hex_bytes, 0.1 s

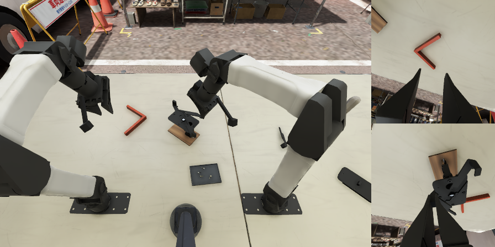R 71 488 428, -28 92 25, -67 0 -75, 8. L -283 436 396, 10 92 38, -99 13 -5, 40. Camera 639, 0 78 62, 100 0 0

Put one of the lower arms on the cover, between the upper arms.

84B7DC8257F68267D9FFF87B85F87279788385E761
